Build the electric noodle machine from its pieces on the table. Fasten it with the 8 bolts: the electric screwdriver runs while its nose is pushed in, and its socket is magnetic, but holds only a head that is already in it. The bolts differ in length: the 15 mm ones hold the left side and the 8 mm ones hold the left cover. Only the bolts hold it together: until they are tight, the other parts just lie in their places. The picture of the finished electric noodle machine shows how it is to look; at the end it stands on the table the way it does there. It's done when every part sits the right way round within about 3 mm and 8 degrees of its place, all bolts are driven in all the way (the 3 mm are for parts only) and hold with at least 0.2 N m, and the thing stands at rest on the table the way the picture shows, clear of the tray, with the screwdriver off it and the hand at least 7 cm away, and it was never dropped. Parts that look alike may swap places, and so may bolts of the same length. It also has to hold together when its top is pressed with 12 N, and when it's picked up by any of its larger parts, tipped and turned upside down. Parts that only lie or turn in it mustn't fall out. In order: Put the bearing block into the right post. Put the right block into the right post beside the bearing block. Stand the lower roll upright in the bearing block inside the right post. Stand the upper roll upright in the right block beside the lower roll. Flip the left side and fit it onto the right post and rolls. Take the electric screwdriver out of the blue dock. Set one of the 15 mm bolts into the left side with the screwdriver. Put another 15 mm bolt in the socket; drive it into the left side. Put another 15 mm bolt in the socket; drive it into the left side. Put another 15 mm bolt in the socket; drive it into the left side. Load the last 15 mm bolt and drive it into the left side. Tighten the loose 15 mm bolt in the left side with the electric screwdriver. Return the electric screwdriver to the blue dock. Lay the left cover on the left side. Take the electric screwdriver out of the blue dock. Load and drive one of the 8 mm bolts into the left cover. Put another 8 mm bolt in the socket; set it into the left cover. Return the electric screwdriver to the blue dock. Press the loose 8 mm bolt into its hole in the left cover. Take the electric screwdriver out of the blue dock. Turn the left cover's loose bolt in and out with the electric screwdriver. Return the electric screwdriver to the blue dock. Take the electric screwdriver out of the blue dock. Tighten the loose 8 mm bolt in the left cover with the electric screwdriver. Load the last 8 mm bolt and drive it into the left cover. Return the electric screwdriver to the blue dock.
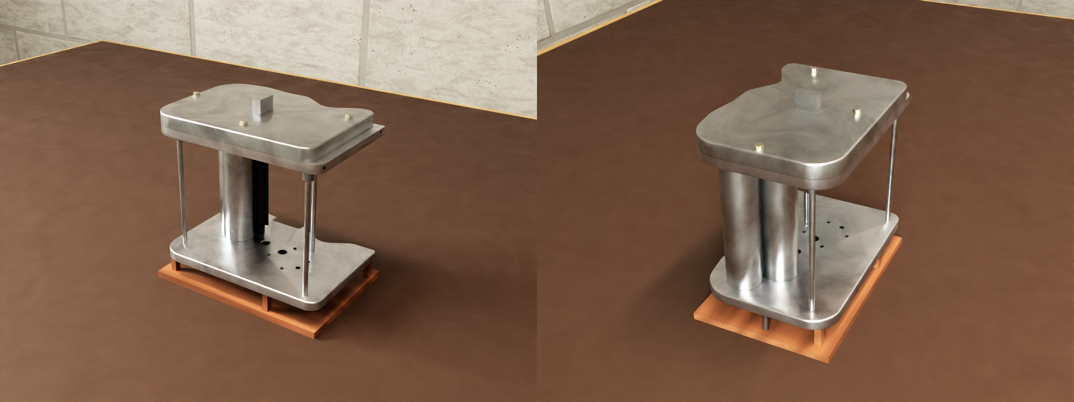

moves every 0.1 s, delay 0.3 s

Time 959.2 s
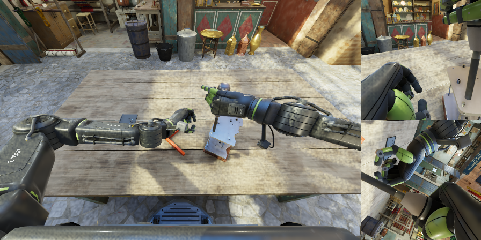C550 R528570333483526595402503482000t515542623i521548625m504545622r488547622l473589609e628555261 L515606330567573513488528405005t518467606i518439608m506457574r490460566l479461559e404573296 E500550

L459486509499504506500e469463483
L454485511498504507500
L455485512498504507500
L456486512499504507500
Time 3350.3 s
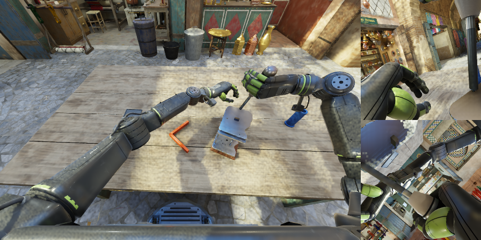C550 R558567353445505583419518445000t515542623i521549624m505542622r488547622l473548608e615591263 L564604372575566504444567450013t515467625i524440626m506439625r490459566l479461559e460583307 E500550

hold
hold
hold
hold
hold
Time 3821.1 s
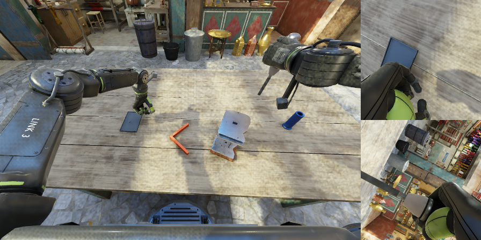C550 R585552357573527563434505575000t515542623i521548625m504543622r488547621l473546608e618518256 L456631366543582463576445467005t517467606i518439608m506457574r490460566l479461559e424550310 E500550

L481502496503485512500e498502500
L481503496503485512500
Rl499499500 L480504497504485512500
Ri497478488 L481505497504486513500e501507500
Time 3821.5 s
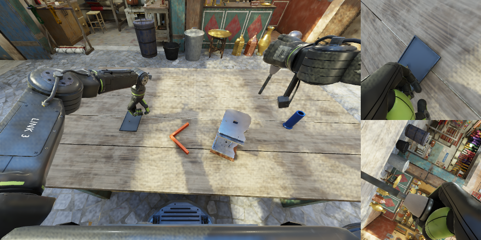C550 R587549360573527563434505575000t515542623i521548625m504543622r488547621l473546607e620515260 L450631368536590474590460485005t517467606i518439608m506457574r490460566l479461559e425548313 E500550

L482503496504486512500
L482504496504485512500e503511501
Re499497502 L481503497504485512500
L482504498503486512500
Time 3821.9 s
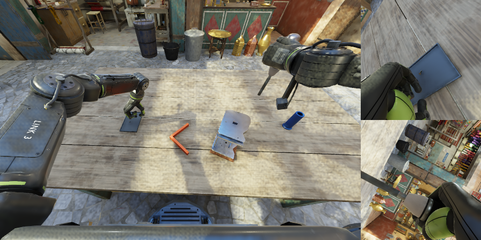C550 R587551360573527563434505575000t515542623i521548625m504543622r488547621l473546608e620516260 L441634368523596485597477504005t517467606i518439608m506457574r490460566l479461559e424551313 E500550

L483502500504486512500
L485504498503487511500
L486500499503489510500
L489500498502492507500
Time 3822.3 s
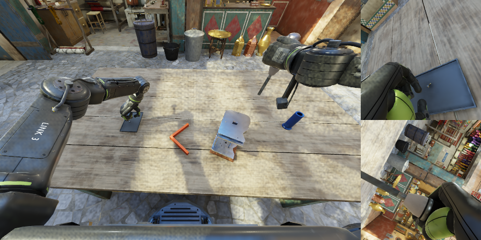C550 R585552357573527563434505575000t515542623i521548625m504543622r488547621l473546608e619518256 L432638365508600494597494524005t517467606i518439608m506457574r490460566l479461559e425555310 E500550

L493501497502495504500
L496500498501497502500
hold
hold
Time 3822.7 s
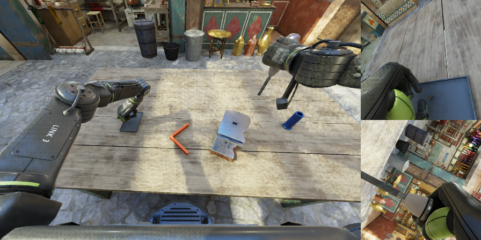C550 R587551360573527563434505575000t515542623i521548625m504543622r488547621l473546608e620516260 L427637368496600498592504539005t517467606i518439608m506457574r490460566l479461559e430557314 E500550

hold
hold
hold
hold
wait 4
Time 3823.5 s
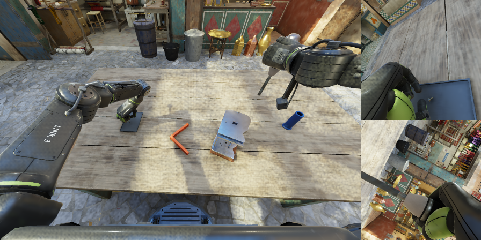C550 R585552357573527563434505575000t515542623i521548625m504543622r488547621l473546608e619518256 L426639364495600499591505540005t517467606i518439608m506457574r490460566l479461559e429560311 E500550

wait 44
R500499498
R503500497499498500500
R507502495499494500500
R511504492500491501500
R516506490500488501500
R519508489499485500500
R520508489499485500500
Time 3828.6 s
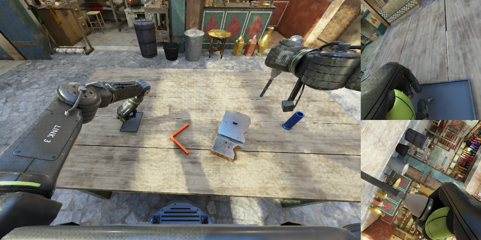C550 R590552359568527568428505570000t515542623i521548625m504543622r488547621l473546608e625522254 L427638368495600499591505540005t517467606i518439608m506457574r490460566l479461559e431558314 E500550

R518507491500486500500
R516507492500486500500
R516507493500485500500e499567487
R518508493499485500500
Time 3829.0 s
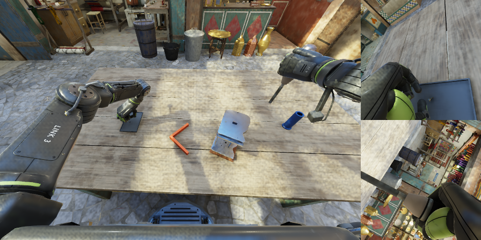C550 R595558352554528579417505555000t515542623i521548625m504543622r488547621l473546608e629540239 L426639365495600499591505540005t517467606i518439608m506457574r490460566l479461559e429560311 E500550

R519507492499486499500
R515506492500488499500
R510504493500491500500
R506503495500494500500
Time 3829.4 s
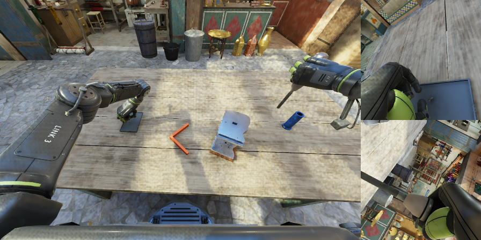C550 R602562350536528589407505536000t515542623i521548625m504543622r488547621l473546608e630567233 L425640365495600499591505540005t517467606i518439608m506457574r490460566l479461559e429560311 E500550

R502500497500497500500
hold
Ri497477487
R499498499499500499500
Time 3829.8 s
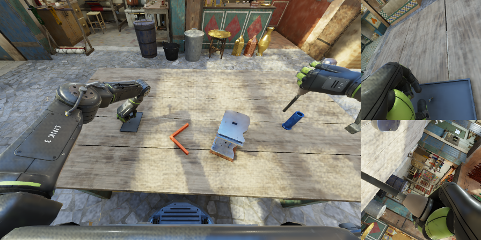C550 R606564348525527593403504525000t515542623i521548625m504543622r488547621l473546608e628575231 L425640365495600499591505540005t517467606i518439608m506457574r490460566l479461559e429560311 E500550

hold
hold
hold
hold
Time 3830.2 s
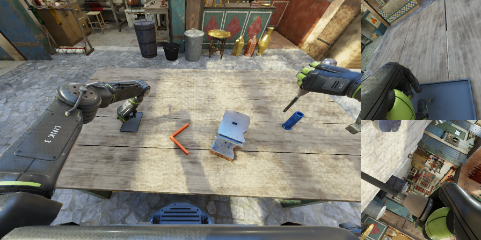C550 R606565348525528593403505525000t515542623i521548625m504543622r488547621l473546608e628576231 L425640365495600499591505540005t517467606i518439608m506457574r490460566l479461559e429560311 E500550

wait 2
Re499506503
Re496515507
R499498498e493521510
Re491522512
Re489523514
Re488524516
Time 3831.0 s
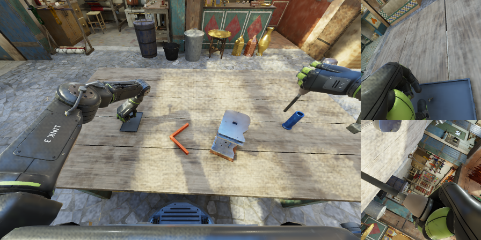C550 R606564348525528593403505525000t515542623i521548625m504543622r488547621l473546608e627578232 L425639365495600499591505540005t517467606i518439608m506457574r490460566l479461559e429560311 E500550

R498498499e490519514
hold
hold
hold
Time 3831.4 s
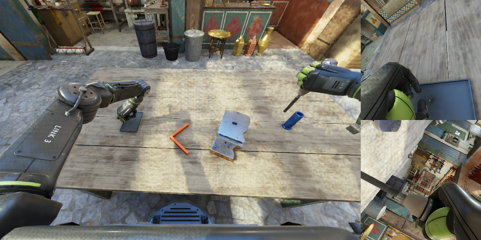C550 R606564348525527593403505525000t515542623i521548625m504543622r488547621l473546608e622589238 L425640365495600499591505540005t517467606i518439608m506457574r490460566l479461559e429560311 E500550

hold
hold
hold
hold
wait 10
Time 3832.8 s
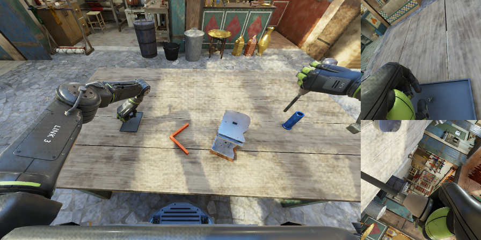C550 R606564348525528593403505525000t515542623i521548625m504543622r488547621l473546608e621591240 L425639365495600499591505540005t517467606i518439608m506457574r490460566l479461559e429560311 E500550

hold
hold
hold
hold
hold
hold
hold
Rl499499500
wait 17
Rl500498499
hold
hold
hold
hold
Rl499499500
hold
hold
hold
hold
hold
hold
hold
hold
hold
Rl499499500
hold
hold
hold
hold
hold
hold
hold
hold
Rt505524490
hold
hold
hold
Rt505524489
hold
hold
hold
hold
hold
Rl500498499
hold
hold
hold
hold
Rl499499500
hold
hold
hold
hold
hold
hold
R497497498
R493497497498502501500
R486497496496505502500
R479497496494508503500
R473496496492511504500
R469496496491513504500
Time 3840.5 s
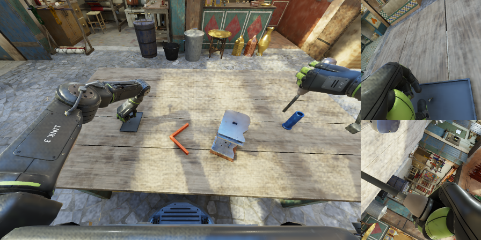C550 R605564348527529592404504527000t515542623i521549625m504543622r488547621l473546608e621590240 L425639365495600499591505540005t517467606i518439608m506457574r490460566l479461559e429560311 E500550

R466496495491514505500e508473517
R465496494492515506500l499499500e502481528
R463497494493515506500e491497541
R459501493495515506500
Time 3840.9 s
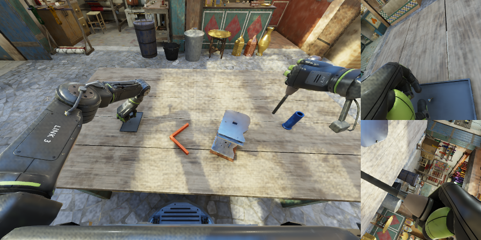C550 R594564346540541582409504542000t515542623i521549625m504543622r488547621l473546608e625582242 L425639365495600499591505540005t517467606i518439608m506457574r490460566l479461559e429560311 E500550

R454504493498515506500
R452508493501515506500
R451509493504514506500
R450512491506511507500
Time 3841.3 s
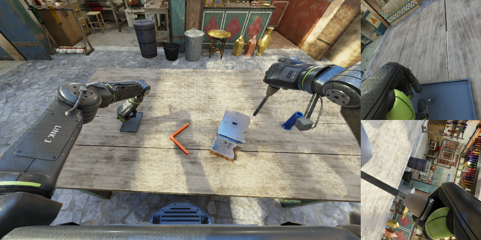C551 R580565346553551568421501561000t515542623i521549625m504543622r488547621l473546608e623580260 L428639367495600499592505540005t517467606i518439608m506457574r490460566l479461559e431560314 E500550

R450513490509508507500
R452513491511505507500e458531519
R455513491513502508500
R457514491513500508500
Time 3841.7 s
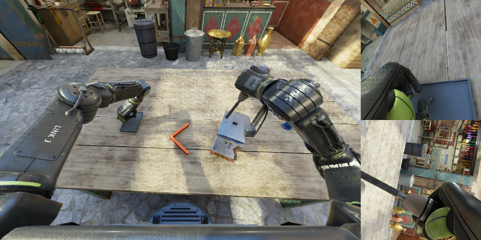C550 R559569344559553561433489574000t515542623i521549625m504543622r488547621l473546608e608587281 L427638368495600499591505540005t517467606i518439608m506457574r490460566l479461559e431558314 E500550

R460514491514497509500
R463516492513494509500
R467516492513492509500
R469516492513491510500
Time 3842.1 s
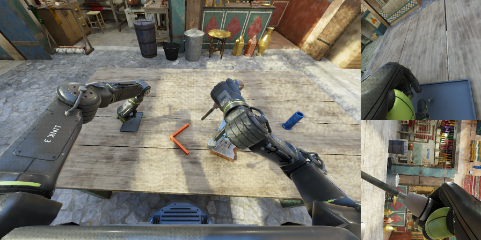C550 R540575341555547569438468571000t515542623i521549625m504543622r488547621l473546608e592599286 L427638368495600499591505540005t517467606i518439608m506457574r490460566l479461559e431558314 E500550

R471516492512489510500i497478488
R473518494511488510500l500498499e509511477
R475519495510487509500 L500500499t500499500i500501500
R475519495509486509500 L499503500500501500500t500498499i500502499m500500498r500500498l500500499
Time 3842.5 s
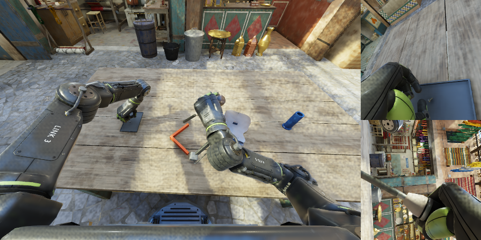C550 R523584335540539583436446555000t515542623i521548625m504543622r488547621l473546608e587611273 L426640364495600499591505540005t517467606i518439608m506457574r490460566l479461559e429560311 E500550

R476518495507485509500 L498506500500502500500m500500497r500500497l500500498e499509499
R478519496506485509500e510501488 L498508500500503500500i500502499m500500497l500500497
R479520496506484509500 L498508500t500499500m500500497r500500497e499510498
R479520497506484509500l499499500e504499490 L499506501501502500500i500501500l500499498
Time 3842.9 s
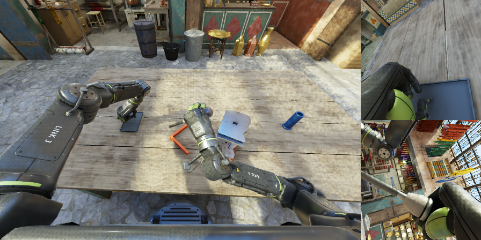C550 R511592334518529594436431534000t515542623i522549625m504543622r488547621l473546607e590615264 L426641365495600499592505539003t517466606i518440607m506457573r490460565l479461559e430560311 E500550

R479521497505485508500 L499508499t500499500m500499498r500499498
R481515496505486507500 L499505499501501500500i500501500
R485516496504488506500 L500508498t500499500
R490508497503492505500 L500504499i500501500m500500499e501509499
